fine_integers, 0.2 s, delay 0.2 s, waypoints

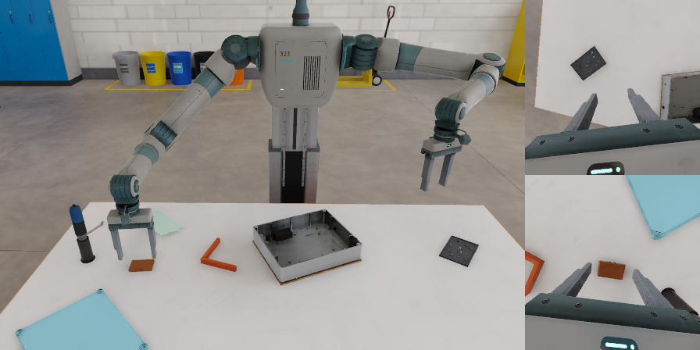R 578 -548 70, 0 0 -100, 9 -100 0, 98. L 433 440 259, 0 0 -100, 44 -90 0, 72. Base. Camera 1604 -110 896, -89 -2 -46, -2 100 -1
57819,-54826,7001,-31373,-1439,19,9800,43269,44042,25863,-30617,-7019,26,7199,0,0,0

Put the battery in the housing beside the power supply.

57785,-54946,2169,-31381,-1112,79,9800,43271,44104,25848,-30618,-7006,32,7200,-24,39,3
